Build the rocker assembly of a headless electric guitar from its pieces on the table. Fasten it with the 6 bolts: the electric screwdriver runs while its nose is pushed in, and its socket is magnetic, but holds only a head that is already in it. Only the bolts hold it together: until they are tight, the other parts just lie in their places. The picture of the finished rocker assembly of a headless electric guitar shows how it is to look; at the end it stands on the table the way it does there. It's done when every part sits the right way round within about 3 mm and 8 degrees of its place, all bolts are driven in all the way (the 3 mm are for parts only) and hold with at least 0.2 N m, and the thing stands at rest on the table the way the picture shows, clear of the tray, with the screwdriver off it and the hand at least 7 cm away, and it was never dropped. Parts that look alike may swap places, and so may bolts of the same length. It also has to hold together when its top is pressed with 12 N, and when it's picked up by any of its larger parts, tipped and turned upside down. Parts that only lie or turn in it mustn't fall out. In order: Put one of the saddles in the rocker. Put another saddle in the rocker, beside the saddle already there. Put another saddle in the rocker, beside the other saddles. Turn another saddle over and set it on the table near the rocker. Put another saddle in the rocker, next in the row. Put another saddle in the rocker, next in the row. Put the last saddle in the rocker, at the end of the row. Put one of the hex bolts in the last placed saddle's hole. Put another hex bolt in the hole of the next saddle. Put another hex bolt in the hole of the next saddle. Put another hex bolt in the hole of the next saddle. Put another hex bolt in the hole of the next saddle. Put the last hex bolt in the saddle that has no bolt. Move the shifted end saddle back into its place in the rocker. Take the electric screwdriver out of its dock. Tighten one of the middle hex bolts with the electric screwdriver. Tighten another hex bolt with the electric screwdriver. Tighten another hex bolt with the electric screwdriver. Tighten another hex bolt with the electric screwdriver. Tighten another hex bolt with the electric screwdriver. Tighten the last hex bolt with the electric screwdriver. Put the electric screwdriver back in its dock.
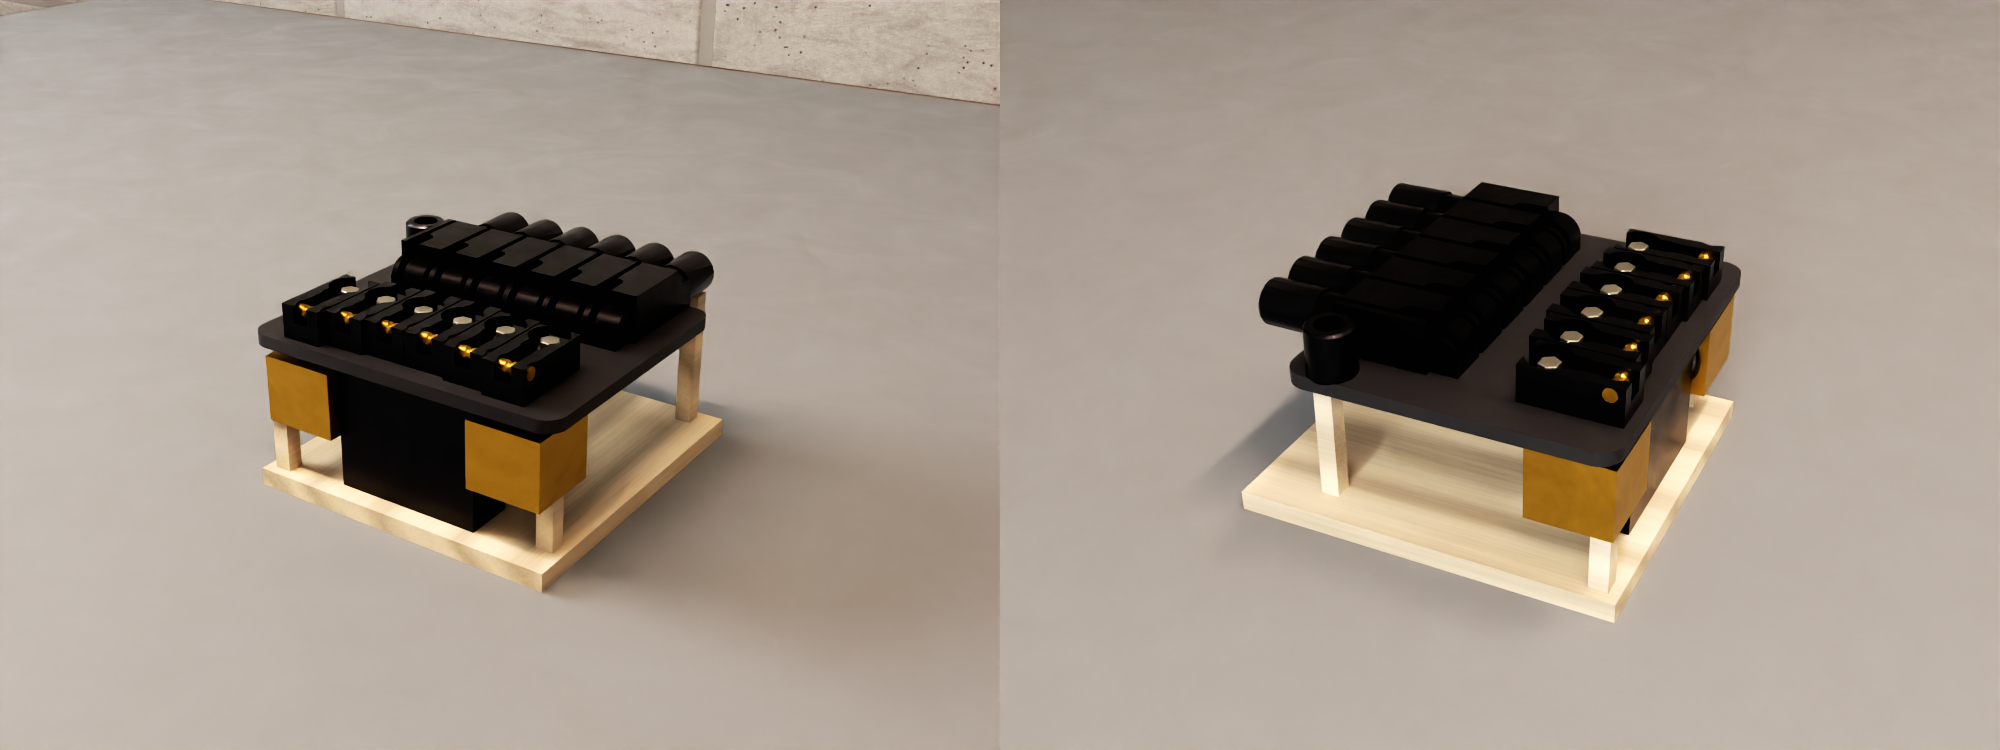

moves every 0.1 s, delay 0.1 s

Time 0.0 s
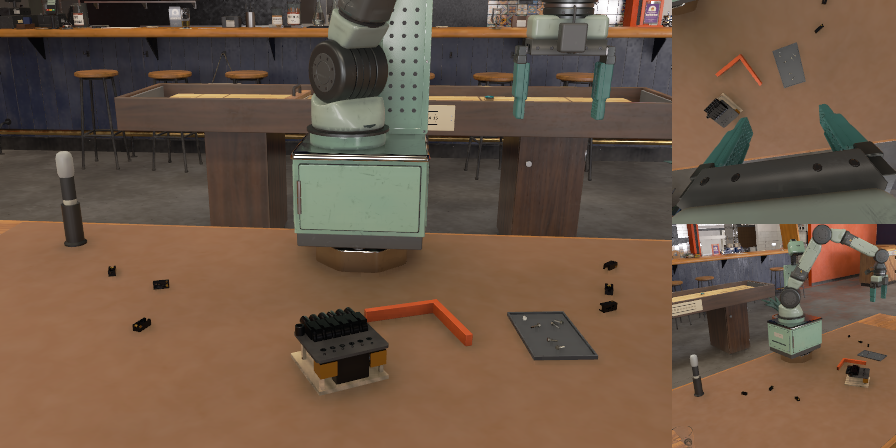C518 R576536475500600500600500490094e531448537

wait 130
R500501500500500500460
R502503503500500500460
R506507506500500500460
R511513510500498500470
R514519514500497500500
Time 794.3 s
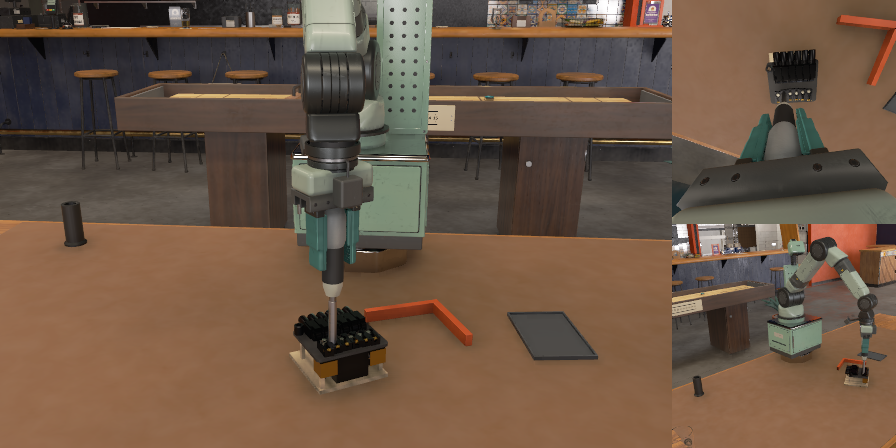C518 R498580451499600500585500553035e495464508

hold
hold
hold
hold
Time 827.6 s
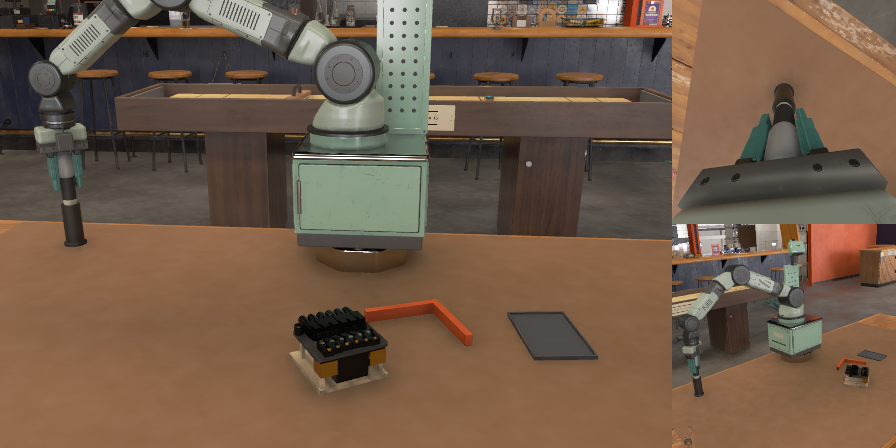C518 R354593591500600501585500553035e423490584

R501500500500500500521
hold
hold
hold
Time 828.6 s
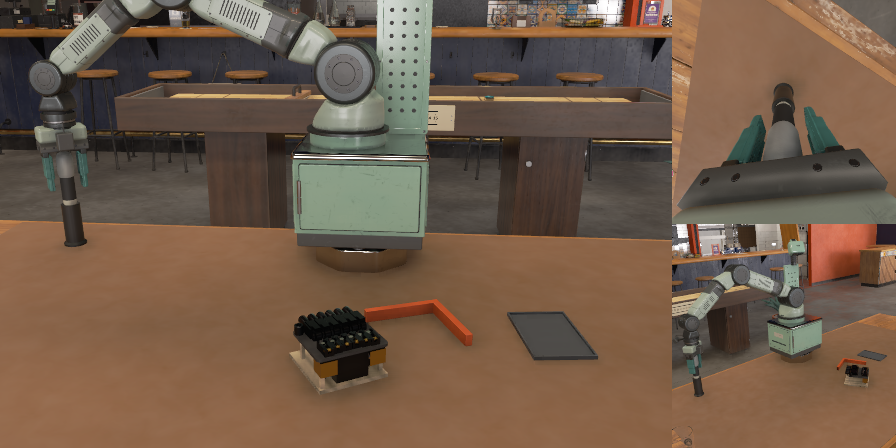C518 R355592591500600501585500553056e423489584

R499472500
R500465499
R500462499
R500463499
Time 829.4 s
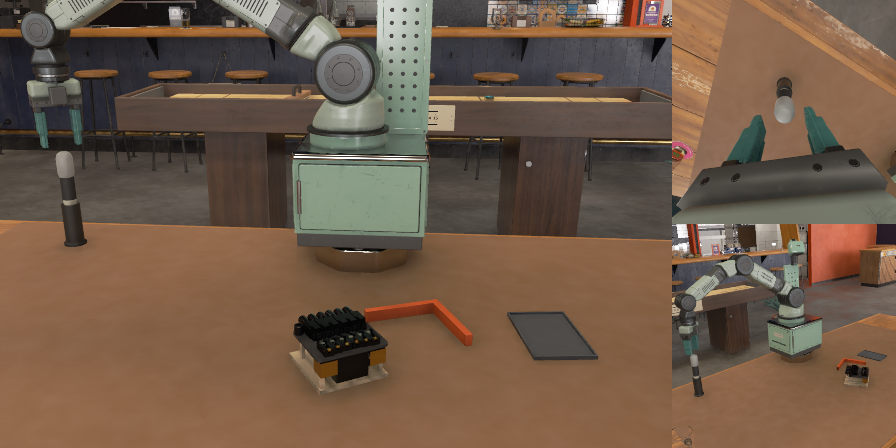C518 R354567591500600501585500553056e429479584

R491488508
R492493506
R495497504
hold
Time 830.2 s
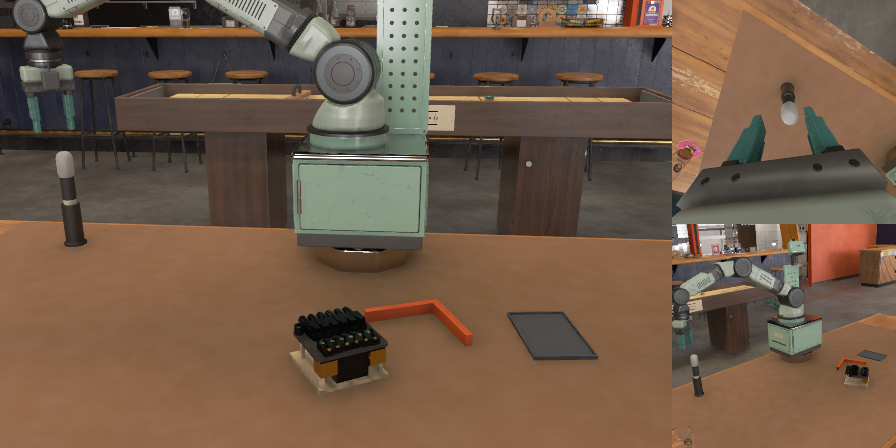C518 R350562595500600501585500553056e428481585

hold
hold
hold
hold
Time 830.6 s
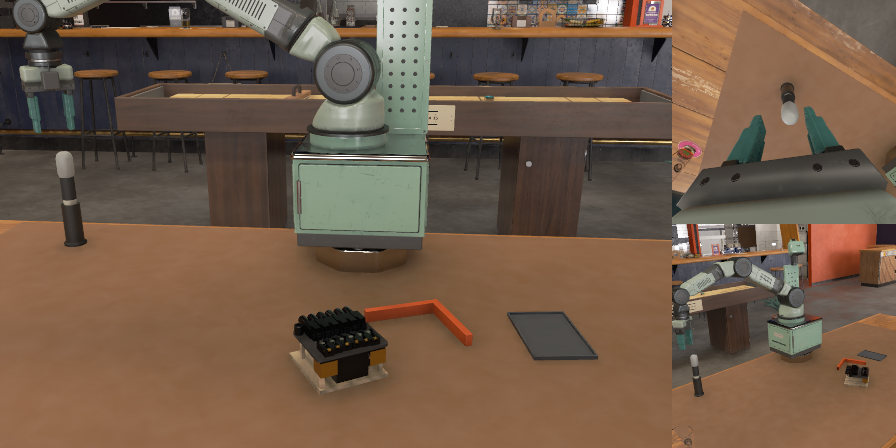C518 R350562595500600501585500553056e428481585

hold
hold
hold
hold
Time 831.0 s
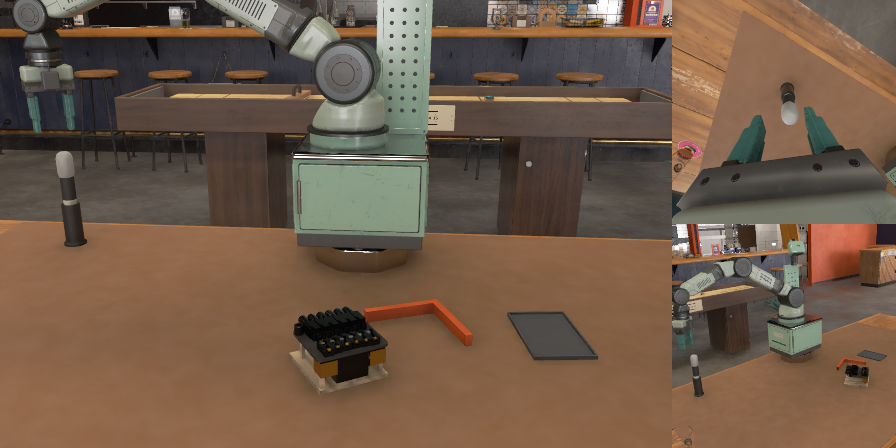C518 R350562595500600501585500553056e428481585

done
